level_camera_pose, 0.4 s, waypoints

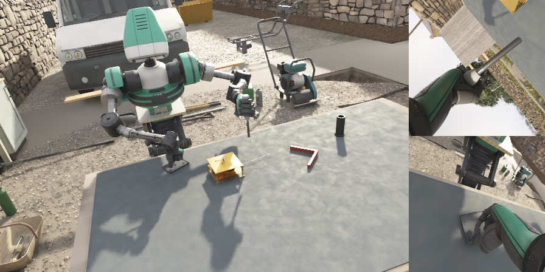R -271 786 1183, -16 98 -6, 8 7 99, 0, tips 18 41 106, 19 54 107, 6 45 63, -10 43 56, -22 42 51. L 165 528 1132, 82 2 -57, 57 -6 82, 0, tips 35 -65 102, 20 -38 68, 6 -37 68, -9 -32 64, -22 -31 61. Base. Camera 1563, -7 47 88, 99 14 0
R432697546484598494508507599000t500500500i500500500m500500500r500500500l500500500 L541632533582502443557494582000t500500500i500500500m500500500r500500500l500500500 B500500500

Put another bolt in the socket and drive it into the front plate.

R432695546t501505498i501496498 Lt499494496i502494488m500494489r499491490l499489487
